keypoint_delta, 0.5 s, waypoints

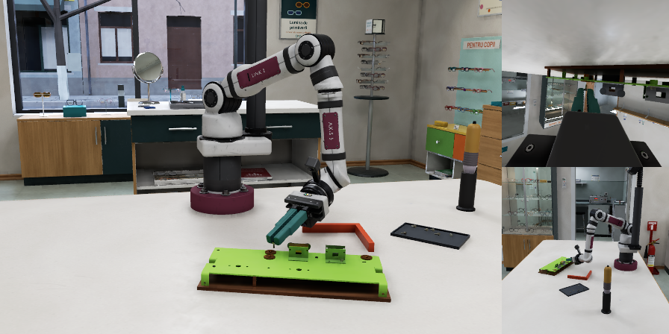R 50 330 931, -57 32 -76, 80 0 -60, 6. Camera 385, 0 20 98, 100 -1 0

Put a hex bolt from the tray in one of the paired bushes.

R499503499504500497495500504
